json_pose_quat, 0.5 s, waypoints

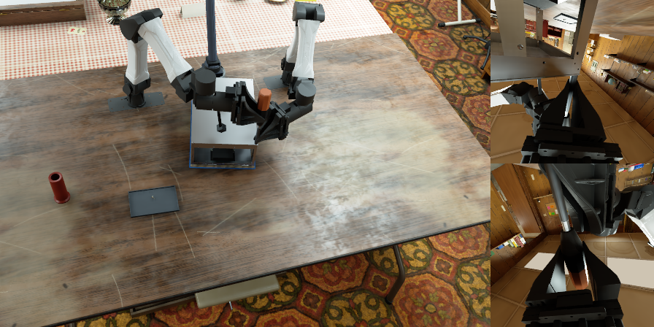R 443 28 1005, 31 95 -1, -95 31 -2, 36. L 443 31 900, 31 -95 -11, 95 31 0, 10. Camera 1401 -410 2071, -58 25 -78, 29 95 9
{"right": {"position": [0.443, 0.028, 1.005], "rotation": [0.573, -0.422, 0.572, 0.409], "gripper": 0.036}, "left": {"position": [0.443, 0.031, 0.900], "rotation": [0.542, 0.439, 0.600, -0.392], "gripper": 0.010}}

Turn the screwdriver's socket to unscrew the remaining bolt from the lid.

{"right": {"gripper": 0.026}, "left": {"position": [0.441, 0.031, 0.901], "rotation": [0.601, 0.323, 0.670, -0.293], "gripper": 0.000}}
